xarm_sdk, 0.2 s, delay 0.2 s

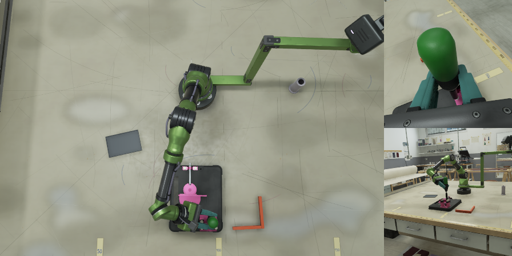R 547 44 200, 21 81 -54, 97 -25 0, 36. Camera 417 -34 1364, -18 1 -98, 0 100 1
arm.set_servo_cartesian([547.4, 43.9, 199.6, 180.0, -57.3, 75.3])
arm.set_gripper_position(323)

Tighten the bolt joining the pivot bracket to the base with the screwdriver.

arm.set_servo_cartesian([549.4, 47.8, 196.9, 179.8, -57.5, 75.3])
arm.set_gripper_position(184)
